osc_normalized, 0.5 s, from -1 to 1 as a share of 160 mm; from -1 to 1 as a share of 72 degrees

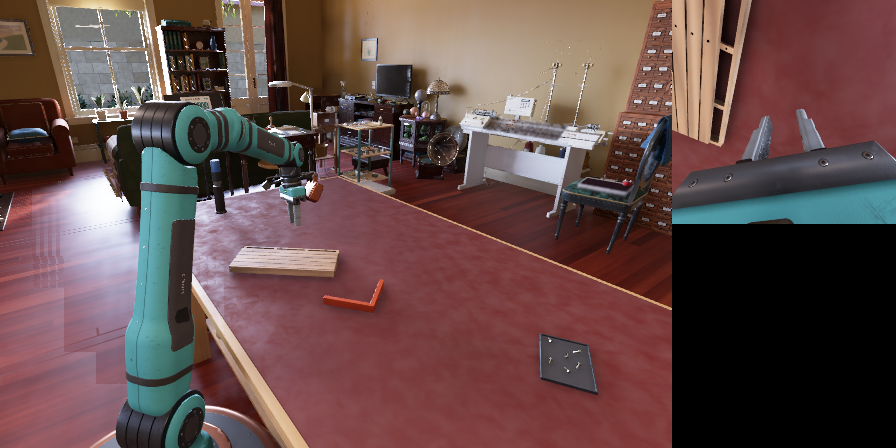R 739 43 73, -9 -10 -99, 60 79 -13, 35. Base. Camera -353 -579 578, 85 36 -38, 39 -92 0

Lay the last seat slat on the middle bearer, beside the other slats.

[0.649, 0.255, 0.006, 0.037, -0.013, 0.398, 0.32, 0.000, 0.000, 0.000]
